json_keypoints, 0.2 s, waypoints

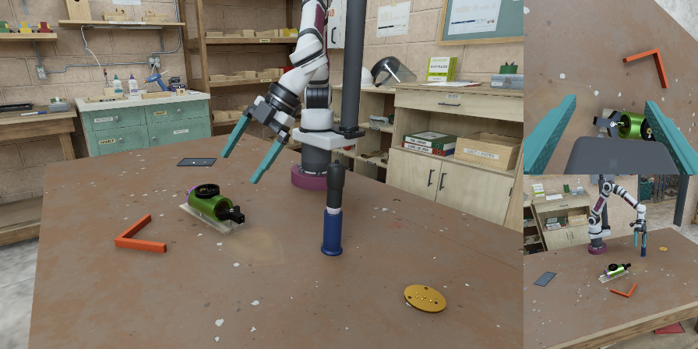R 400 224 203, 50 -26 -82, 27 -86 43, 80. Camera 679 774 408, -48 -80 -35, -85 52 -3
{"arm": {"points": [339.2, 254.7, 302.1, 386.3, 266.6, 181.6, 413.2, 180.6, 225.0]}}

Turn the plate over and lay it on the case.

{"arm": {"points": [328.9, 299.0, 303.7, 382.8, 302.6, 185.4, 425.5, 234.7, 245.2]}}
